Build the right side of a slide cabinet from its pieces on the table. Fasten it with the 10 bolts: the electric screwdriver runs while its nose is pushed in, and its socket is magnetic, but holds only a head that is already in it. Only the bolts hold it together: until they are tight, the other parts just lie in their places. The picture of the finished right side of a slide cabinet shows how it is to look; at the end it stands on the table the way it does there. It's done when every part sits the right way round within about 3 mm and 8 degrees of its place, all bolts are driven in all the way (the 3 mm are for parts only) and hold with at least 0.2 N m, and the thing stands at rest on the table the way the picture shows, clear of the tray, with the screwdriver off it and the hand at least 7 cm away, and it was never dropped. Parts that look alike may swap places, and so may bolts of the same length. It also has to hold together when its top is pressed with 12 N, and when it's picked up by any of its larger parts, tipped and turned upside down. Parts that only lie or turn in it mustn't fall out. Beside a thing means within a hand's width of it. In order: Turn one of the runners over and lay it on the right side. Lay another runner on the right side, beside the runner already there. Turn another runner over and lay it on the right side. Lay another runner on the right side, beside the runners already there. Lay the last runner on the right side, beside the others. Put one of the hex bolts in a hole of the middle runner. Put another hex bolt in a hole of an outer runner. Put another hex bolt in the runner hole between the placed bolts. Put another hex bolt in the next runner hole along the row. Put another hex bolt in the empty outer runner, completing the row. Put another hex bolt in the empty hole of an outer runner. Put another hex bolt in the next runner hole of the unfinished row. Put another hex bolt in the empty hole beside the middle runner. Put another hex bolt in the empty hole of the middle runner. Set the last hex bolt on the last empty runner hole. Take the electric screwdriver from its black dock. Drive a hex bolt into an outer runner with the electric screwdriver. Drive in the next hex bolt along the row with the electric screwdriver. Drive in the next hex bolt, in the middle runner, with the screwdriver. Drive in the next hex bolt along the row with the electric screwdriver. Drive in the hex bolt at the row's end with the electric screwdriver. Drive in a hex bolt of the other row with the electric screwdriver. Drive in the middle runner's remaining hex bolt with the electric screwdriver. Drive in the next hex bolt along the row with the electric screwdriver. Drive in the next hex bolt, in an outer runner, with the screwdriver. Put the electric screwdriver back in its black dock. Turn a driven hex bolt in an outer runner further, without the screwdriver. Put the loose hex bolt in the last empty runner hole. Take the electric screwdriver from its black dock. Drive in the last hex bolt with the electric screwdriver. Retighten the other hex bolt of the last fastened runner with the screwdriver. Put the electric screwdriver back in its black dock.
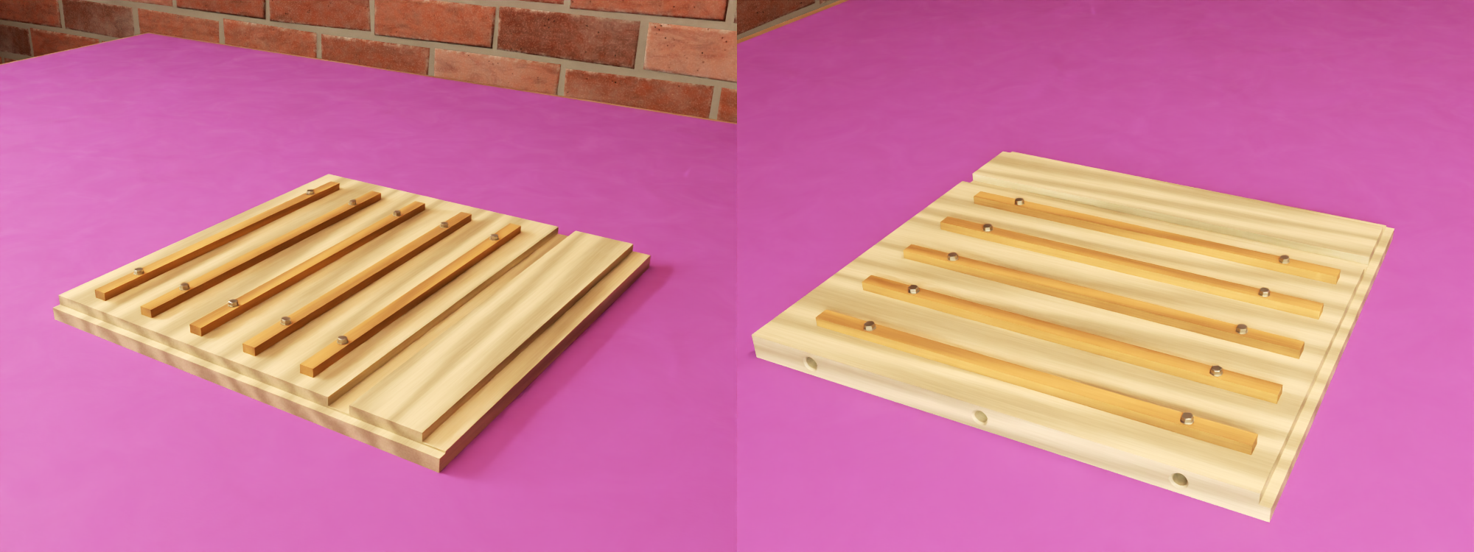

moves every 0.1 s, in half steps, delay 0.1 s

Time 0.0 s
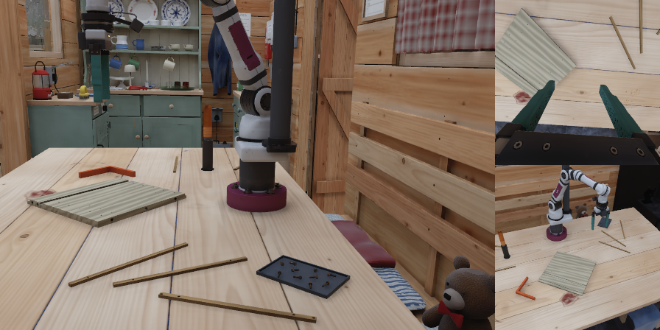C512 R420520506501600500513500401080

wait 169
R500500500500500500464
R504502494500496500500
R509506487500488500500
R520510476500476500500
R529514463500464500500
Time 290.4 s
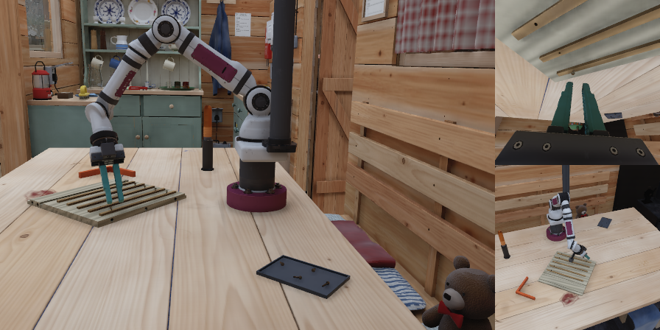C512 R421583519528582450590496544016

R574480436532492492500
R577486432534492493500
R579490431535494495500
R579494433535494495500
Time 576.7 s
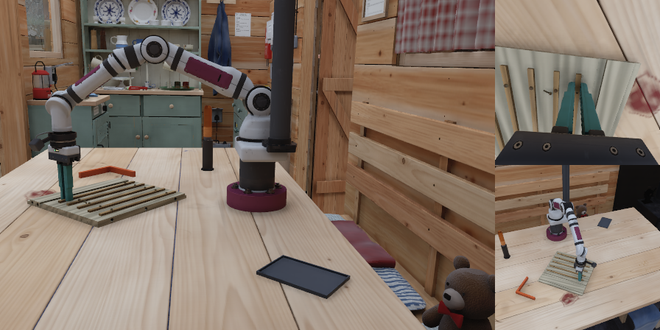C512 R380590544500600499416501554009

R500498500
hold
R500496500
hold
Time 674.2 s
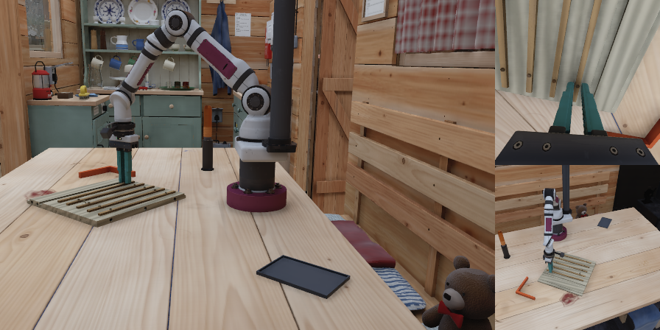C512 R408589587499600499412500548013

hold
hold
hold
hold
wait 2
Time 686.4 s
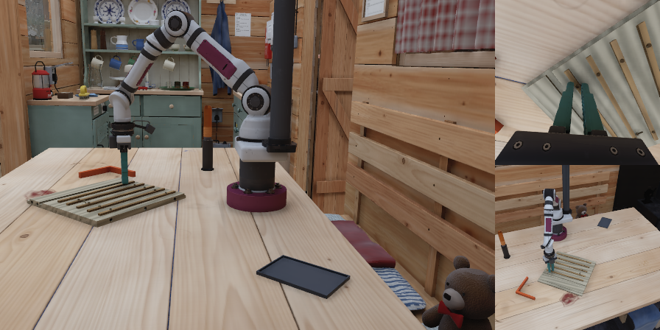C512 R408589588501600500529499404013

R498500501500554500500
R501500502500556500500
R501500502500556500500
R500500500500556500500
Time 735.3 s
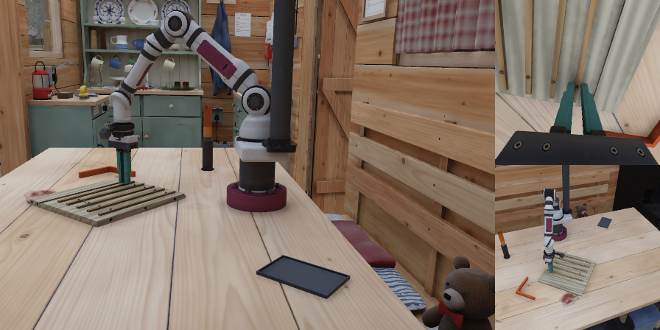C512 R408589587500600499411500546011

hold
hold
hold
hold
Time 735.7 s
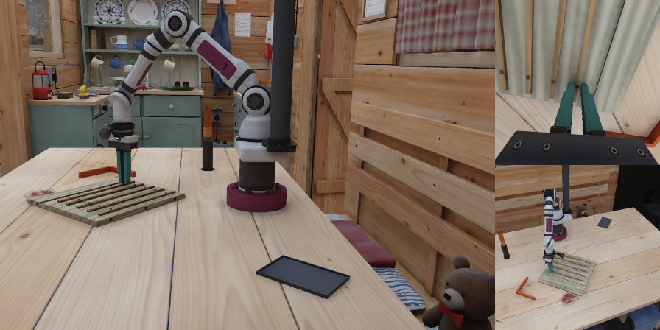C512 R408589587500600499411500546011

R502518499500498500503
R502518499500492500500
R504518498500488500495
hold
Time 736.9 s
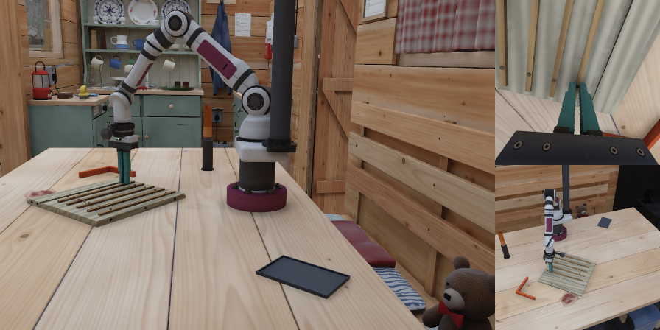C512 R408589587500600499409500540006

R501534502
R500500500500500500500
hold
hold
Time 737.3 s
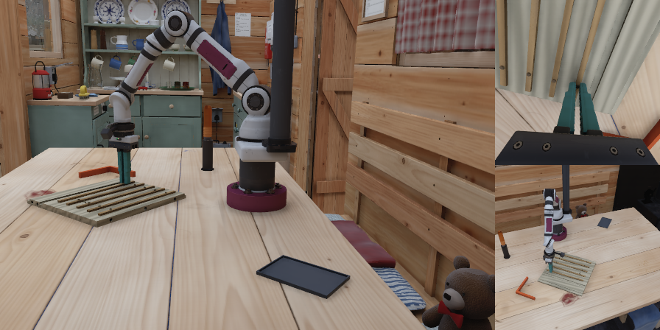C512 R408589587500600499409500540006

hold
hold
hold
hold
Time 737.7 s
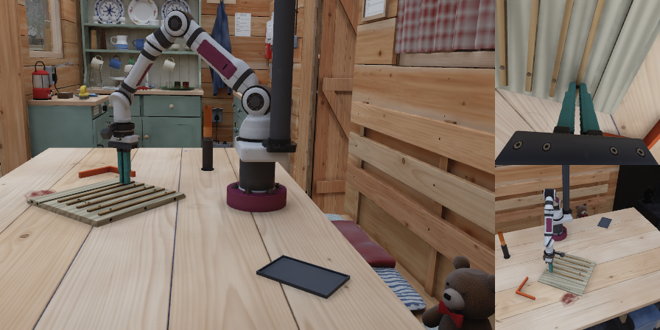C512 R408589587500600499409500540006

hold
hold
hold
hold
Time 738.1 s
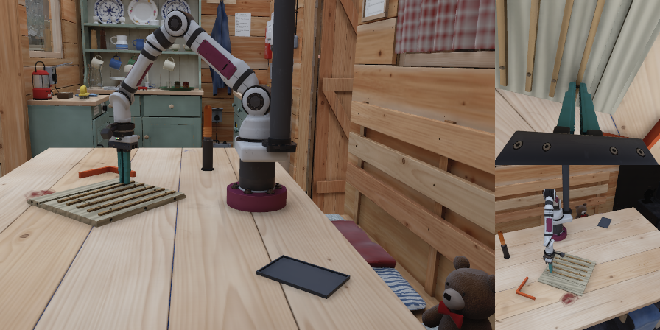C512 R408589587500600499409500540006

hold
hold
hold
hold
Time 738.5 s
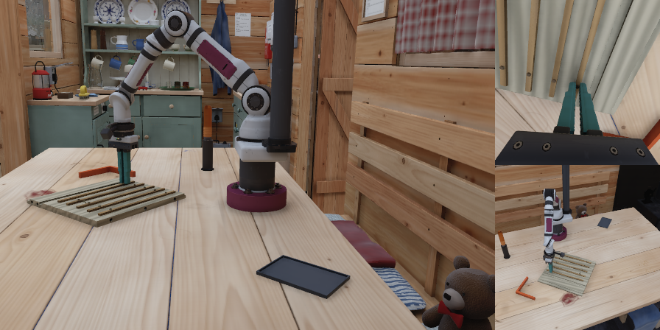C512 R408589587500600499409500540006

hold
hold
hold
hold
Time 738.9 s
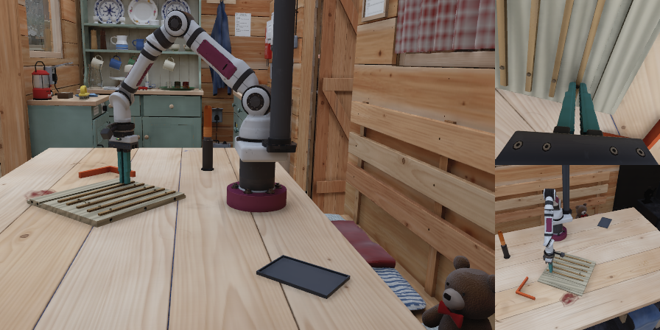C512 R408589587500600499409500540006

hold
hold
hold
hold
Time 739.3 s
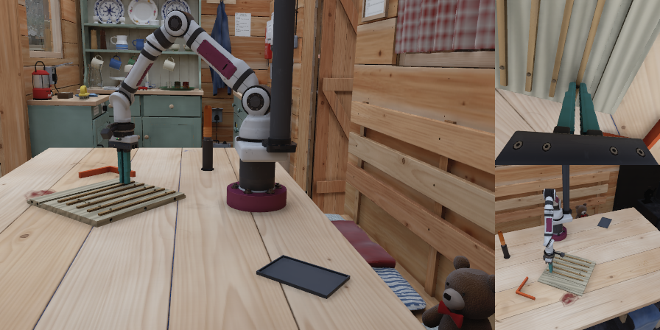C512 R408589587500600499409500540006

hold
hold
hold
hold
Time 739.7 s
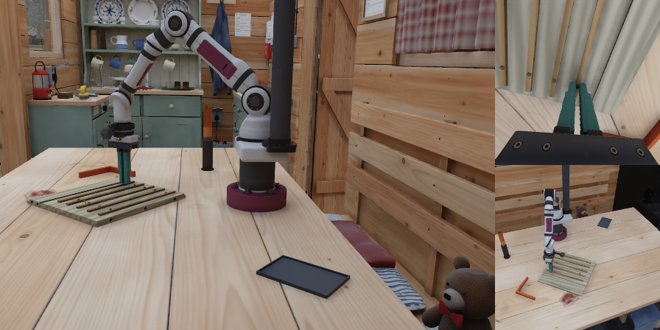C512 R408589587500600499409500540006

hold
hold
hold
hold
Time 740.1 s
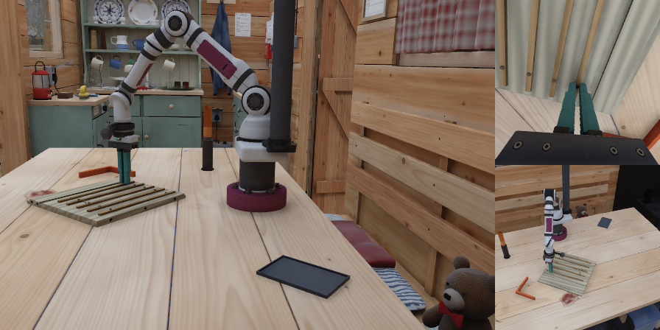C512 R408589587500600499409500540006

hold
hold
hold
hold
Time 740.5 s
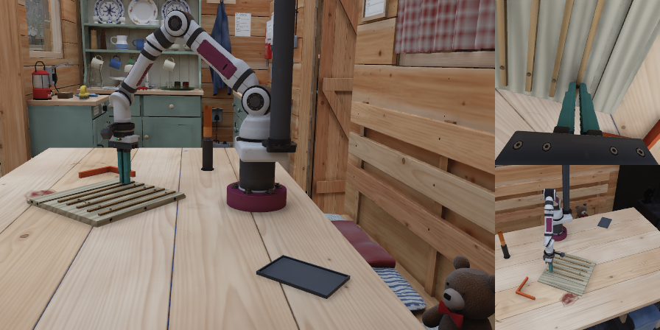C512 R408589587500600499409500540006

hold
hold
hold
hold
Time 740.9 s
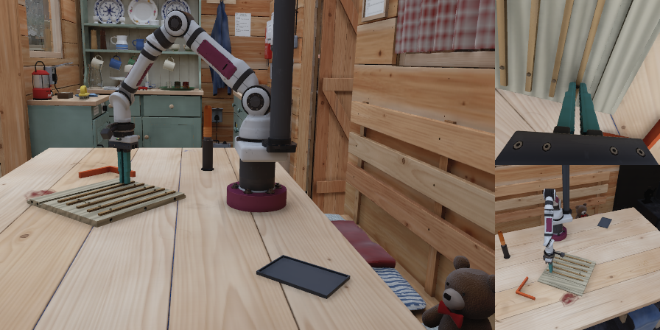C512 R408589587500600499409500540006

hold
hold
hold
hold
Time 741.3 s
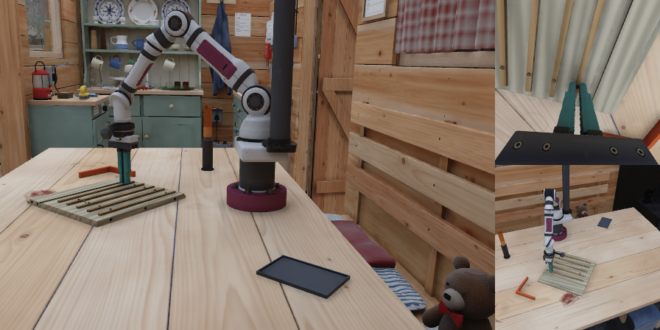C512 R408589587500600499409500540006

hold
hold
hold
hold
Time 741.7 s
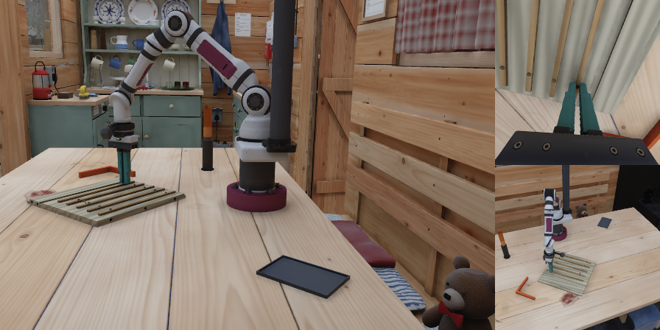C512 R408589587500600499409500540006

hold
hold
hold
hold
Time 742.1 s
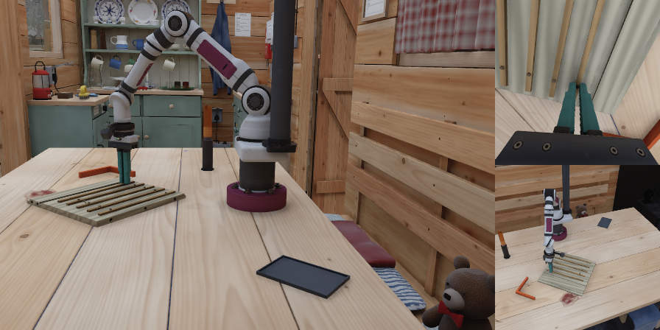C512 R408589587500600499409500540006

hold
hold
hold
hold
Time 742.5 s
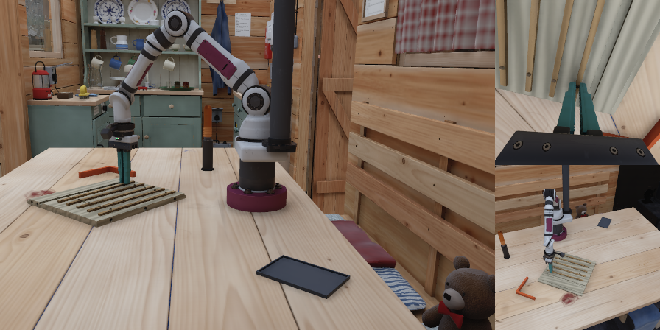C512 R408589587500600499409500540006

hold
hold
hold
hold
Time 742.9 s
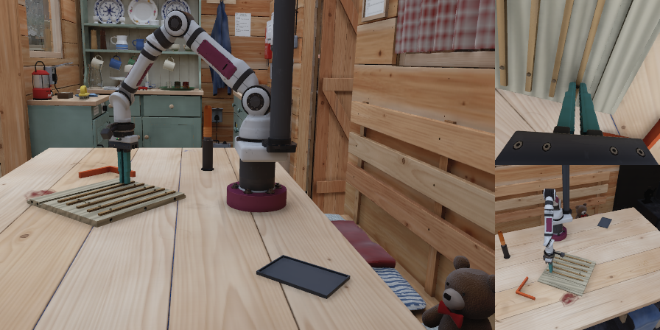C512 R408589587500600499409500540006

hold
hold
hold
hold
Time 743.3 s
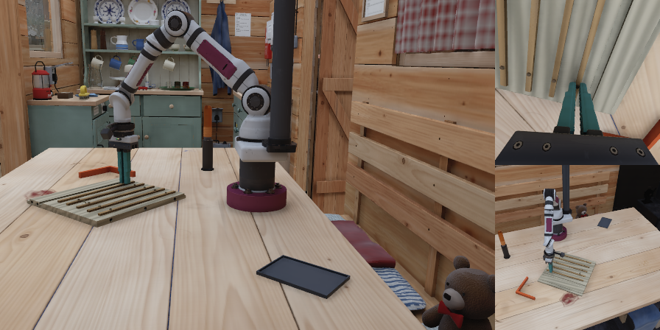C512 R408589587500600499409500540006

hold
hold
hold
hold
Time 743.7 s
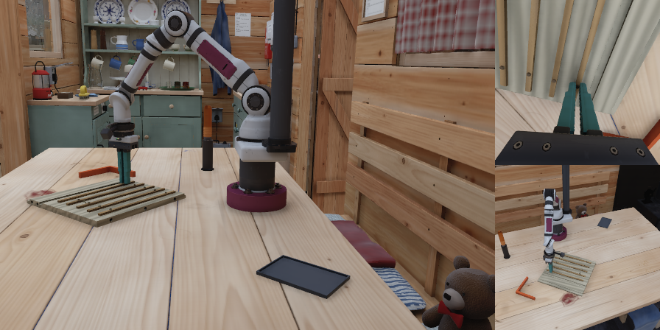C512 R408589587500600499409500540006

hold
hold
hold
hold
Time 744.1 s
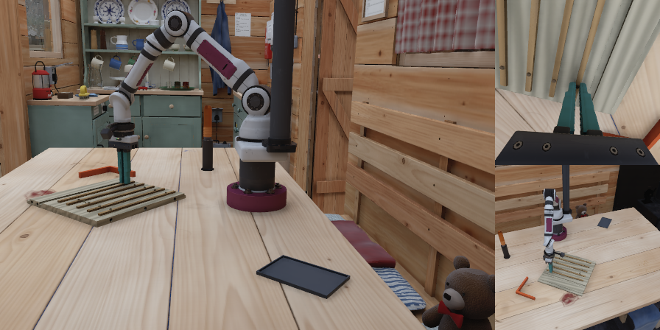C512 R408589587500600499409500540006

hold
hold
hold
hold
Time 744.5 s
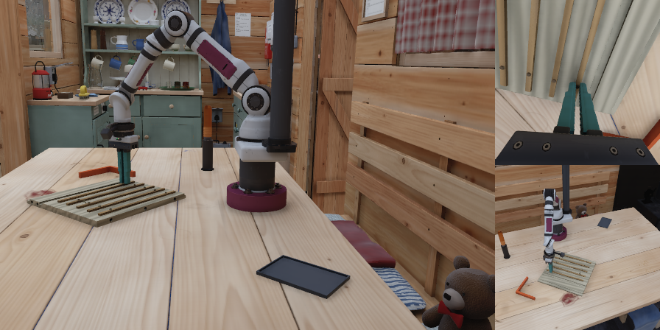C512 R408589587500600499409500540006

R500500500500500500514
R500500500500500500504
hold
R500498500
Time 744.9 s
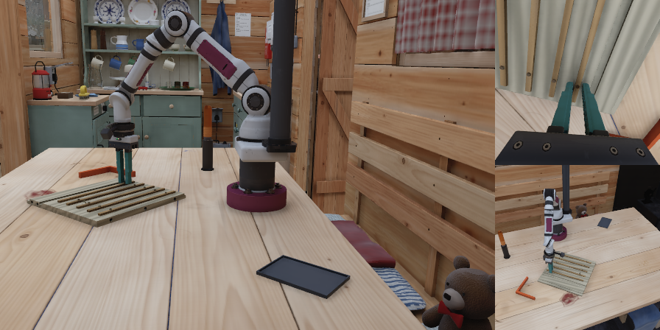C512 R408589587500600499409500540020

hold
R498498501
hold
hold
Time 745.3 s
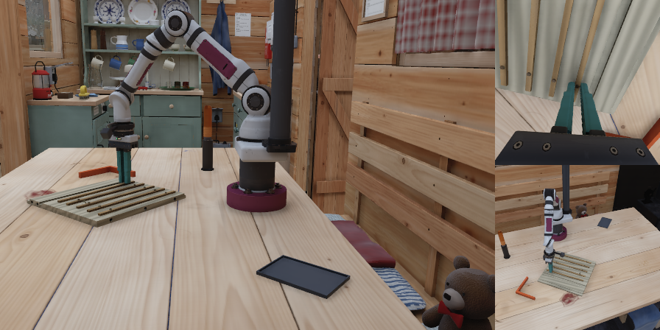C512 R408589587500600499409500540010

hold
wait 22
R502500499500500500490
hold
hold
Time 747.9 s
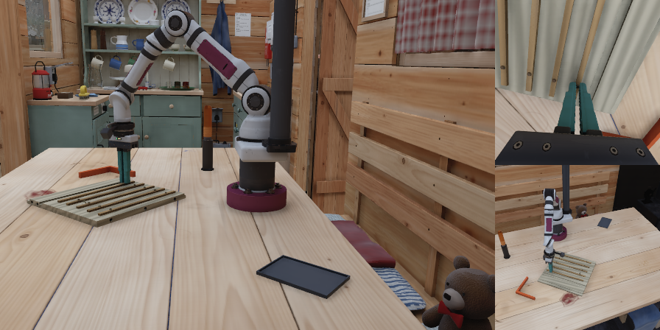C512 R408589587500600499409500540005

hold
hold
hold
hold
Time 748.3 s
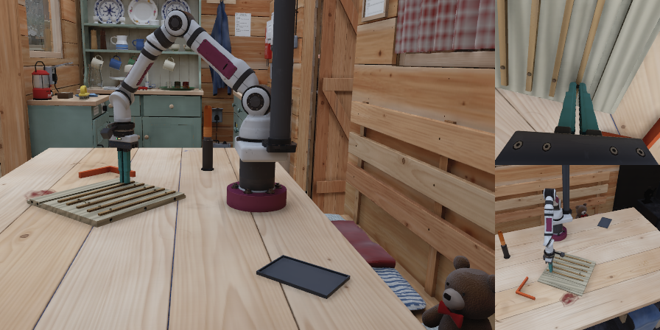C512 R408589587500600499409500541005

hold
hold
hold
hold
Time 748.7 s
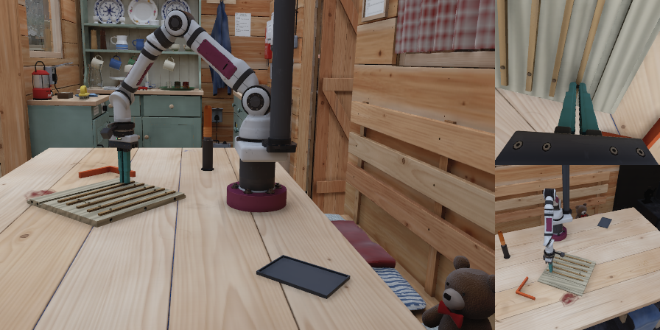C512 R408589587500600499409500540005

R498504501
R498506501
R498510501
R498512501
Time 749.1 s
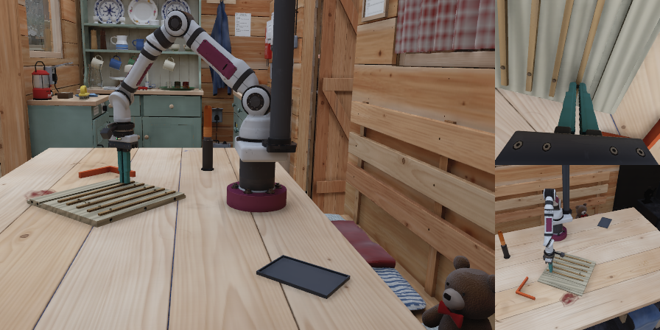C512 R408589587500600499409501541005

R498514501
R500516500
R500518500
R500520500500498500500
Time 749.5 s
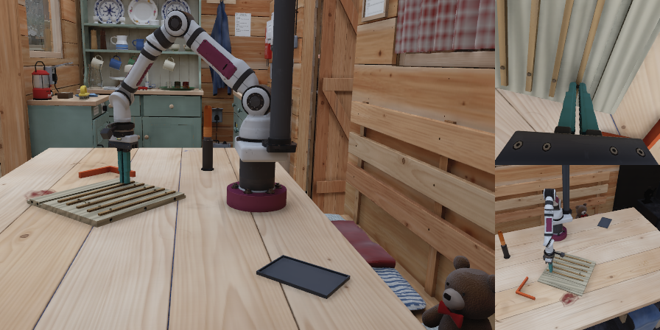C512 R408589587500600499409500541005

R500520500500492500500
R500520500500486500500
R500520500500484500500
R500520500500484500500
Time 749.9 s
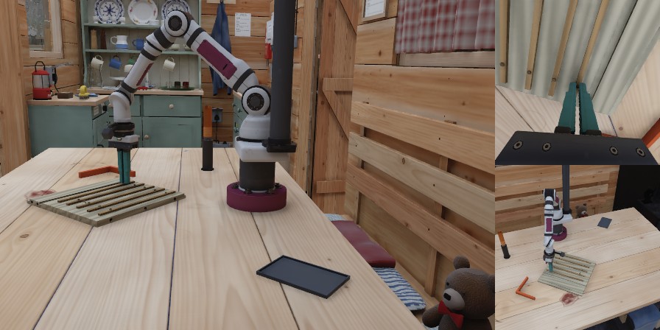C512 R408589587500600499406501535005

R500520500500484500500
R500520500500484500500
R500520500500484500500
R500520500500484500500
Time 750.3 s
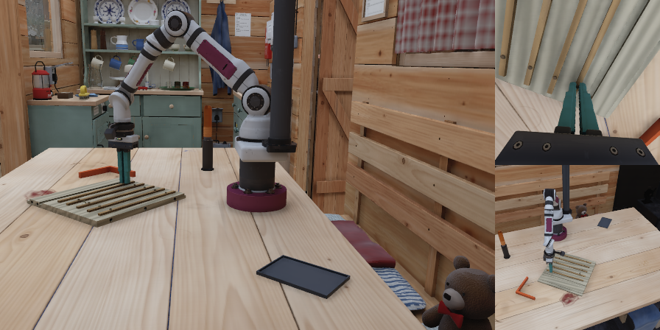C512 R408589587500600499403501526005

R500520500500484500500
R500520500500484500500
R500520500500484500500
R500520500500482500500
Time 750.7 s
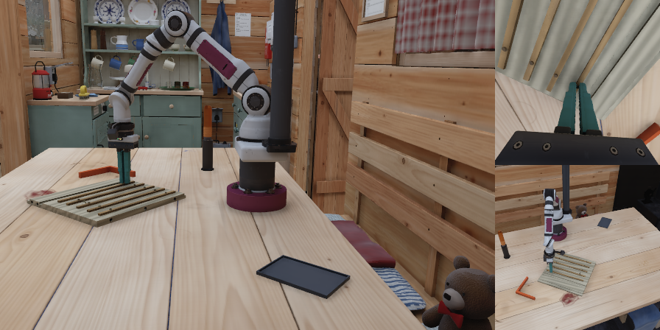C512 R408589587501600499401501515005

R500520500500482500500
R500520500498484501500
R500520500498484501500
R500520500500484500500
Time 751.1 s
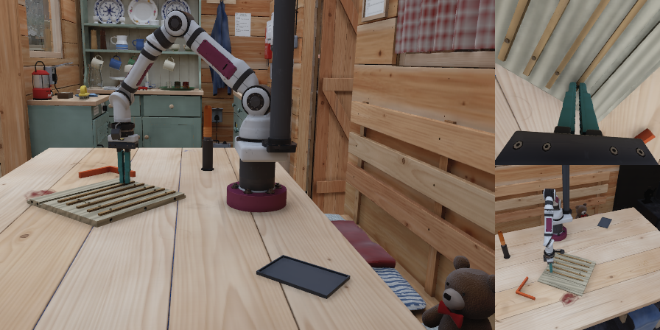C512 R408589587500600499400500505005

R500520500500484500500
R500520500500484500500
R500520500500484500500
R500520500500482500500
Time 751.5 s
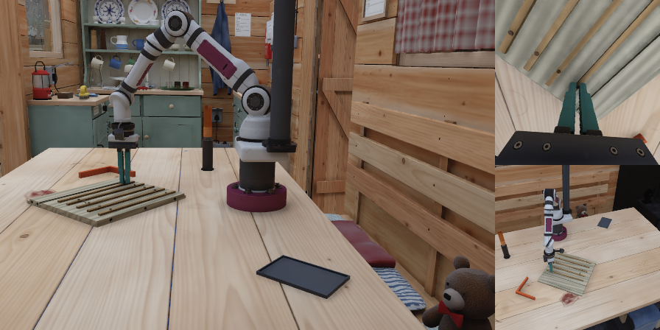C512 R408589587501600499400500495005

R501520502500482500500
R501520502500484500500
R500520500500484500500
R500520500500484500500
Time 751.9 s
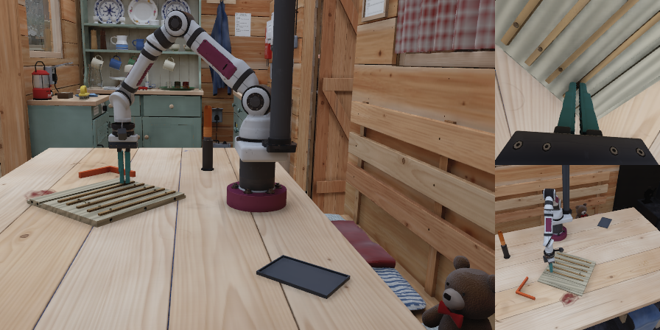C512 R408589587501600498401500484005

R500520500500484500500
R500520500500484500500
R500520500500484500500
R500520500500484500500
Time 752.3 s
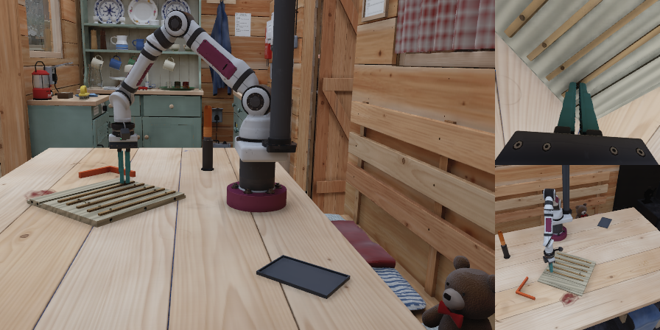C512 R408589587501600498404500473005

R500520500500484500500
R500520500500484500500
R500520500500484500500
R500520500501484502500
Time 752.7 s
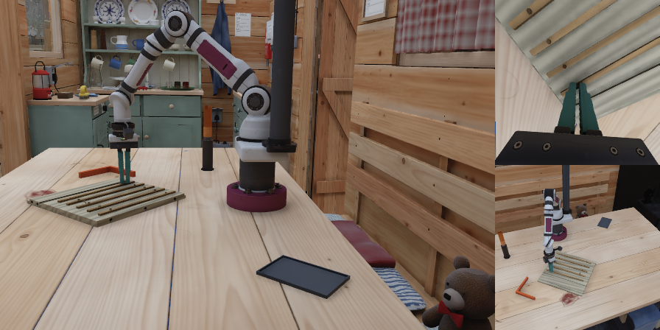C512 R408589587501600498407500464005

R500520500501484502500
R500520500500484500500
R500520500502484499500
R500520500500484500500
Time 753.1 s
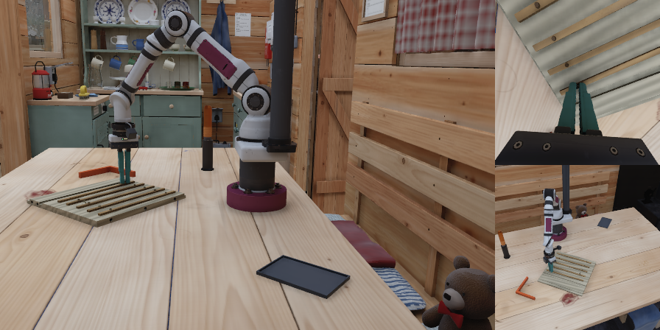C512 R408589587501600499412500453005

R500520500500484500500
R500520500500484500500
R500520500500484500500
R500520500500484500500
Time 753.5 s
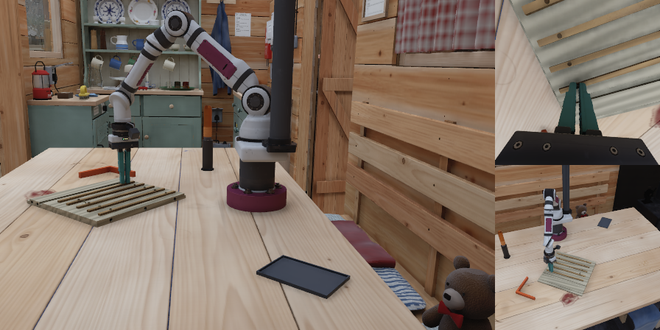C512 R408589587501600499416500445005

R500520500500484500500
R500520500500484500500
R502520499500484500500
R502520499500484500500
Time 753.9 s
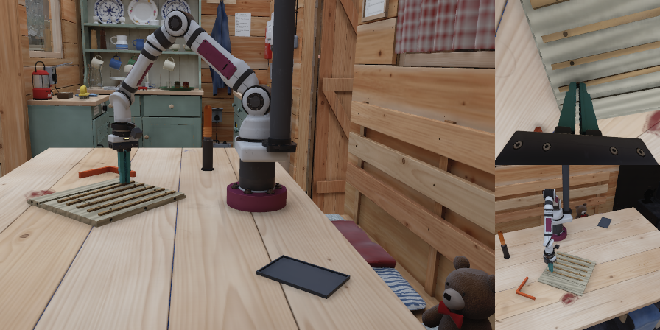C512 R408589587501600499422500437005

R502520499500484500500
R502520499500484500500
R502520499500484500500
R502520499499484498500
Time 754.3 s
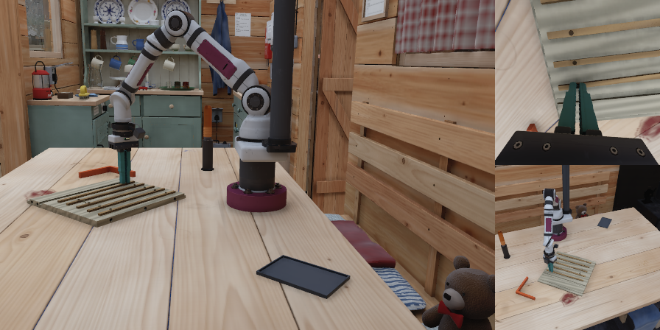C512 R408589587500600499429500429005

R502520499499482498500
R502520499500482500500
R500520500500484500500
R500520500500484500500
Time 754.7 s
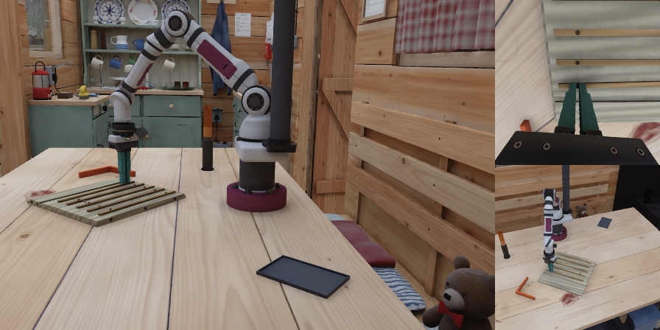C512 R408589587500600499437500422005

R502520499500484500500
R502520499500484500500
R502520499502484499500
R502520499501484497500
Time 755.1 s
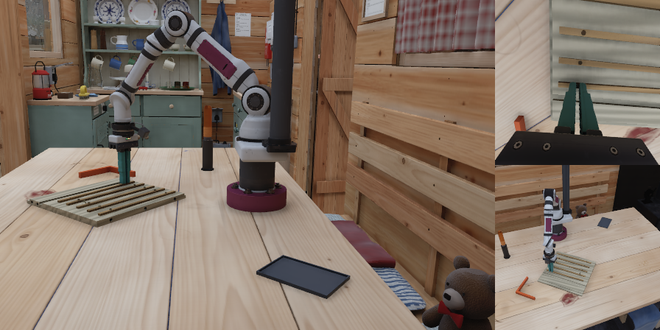C512 R408589588501600499445500416005

R502520499499484498500
R500520500500484500500
R500520500500482500500
R500520500500482500500
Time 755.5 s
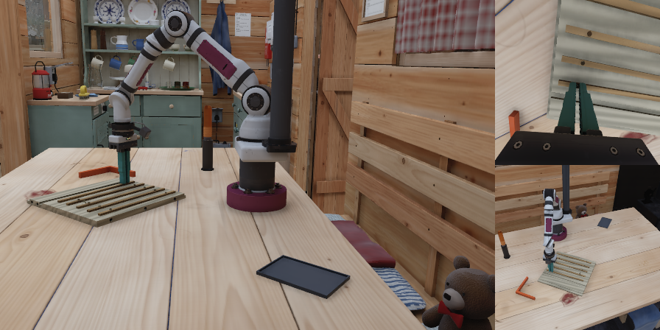C512 R408589588501600500455500411005

R500520500500484500500
R500520500500484500500
R502520499500484500500
R502520499500486500500
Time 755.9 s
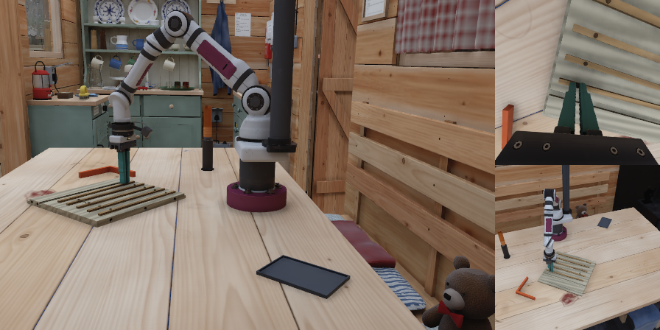C512 R408589588501600499465500406005

hold
hold
hold
hold
